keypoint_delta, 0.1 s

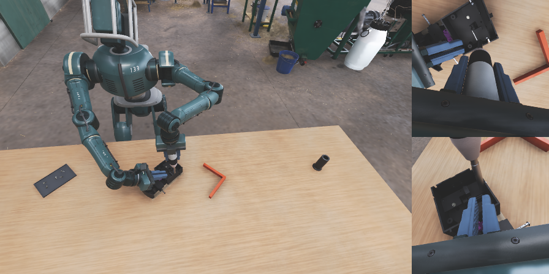R -143 794 453, 74 52 42, 50 0 -87, 8. L -97 688 477, 1 100 0, 99 -1 15, 37. Base. Camera 863, 5 75 65, 100 -6 0

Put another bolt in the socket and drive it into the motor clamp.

R500501500498501504502501496 L502504500461501494533500505 B500500500
